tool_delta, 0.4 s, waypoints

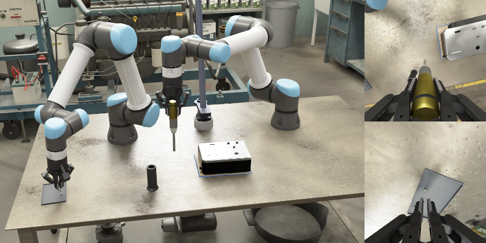R -517 990 1552, -13 98 17, -82 -1 -57, 8. L -55 746 1695, 0 100 0, 99 0 -13, 37. Camera 1045, -1 43 90, 100 3 0

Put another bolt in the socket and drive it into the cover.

R503500512500500502501 L500500499500500500490
